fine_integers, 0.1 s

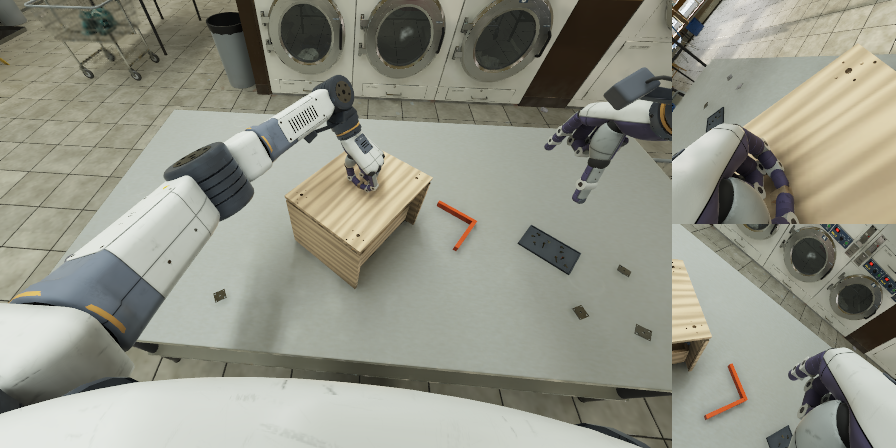R 480 -330 411, 0 0 -100, 100 0 0, 72, tips 15 -12 123, 15 105 124, 6 44 74, -10 40 66, -21 39 60. L 609 -15 202, 1 2 -100, 55 84 2, 0, tips 17 -38 107, 19 -55 108, 6 -45 63, -10 -43 56, -21 -42 51. Base. Camera 123 6 712, 58 5 -81, 9 -100 0
48012,-32976,41075,22194,22198,4,7184,1510,-1230,12299,1501,10540,12366,598,4368,7449,-974,4018,6629,-2075,3930,5981,60880,-1511,20178,8933,30065,284,0,1744,-3813,10721,1921,-5507,10799,625,-4467,6256,-1020,-4340,5563,-2108,-4152,5120,0,0,0

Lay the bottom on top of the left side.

47958,-32990,41069,22198,22190,10,7152,1493,-1193,12310,1489,10565,12417,600,4367,7438,-978,4026,6629,-2067,3930,5983,60881,-1512,20078,8930,30061,284,0,2071,-5874,9178,2306,-3765,9474,625,-4472,6252,-1024,-4346,5559,-2074,-4064,5184,0,-5,-1
